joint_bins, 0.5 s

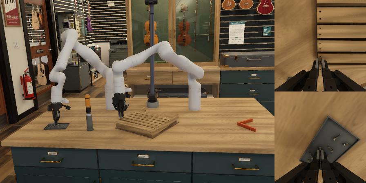R joints -48 44 -19 105 34 28 134, 456 -625 29, 9 -12 -99, 78 63 0, 2. L joints 36 63 -45 57 41 75 136, 443 -171 92, 0 1 -100, 50 86 1, 6. Camera 2002 176 633, -96 -14 -24, -14 99 -4

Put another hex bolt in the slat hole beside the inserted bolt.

113 110 104 129 104 156 136 0 128 130 128 126 128 128 129 43
